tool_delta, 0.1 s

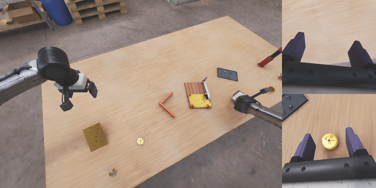R 649 630 313, 63 56 53, 64 0 -77, 66. L -250 414 226, 0 100 0, -100 0 0, 94. Base. Head 0 62. Camera 701, 0 88 47, 100 0 0

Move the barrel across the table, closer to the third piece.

R497500502500500500492 B500500500
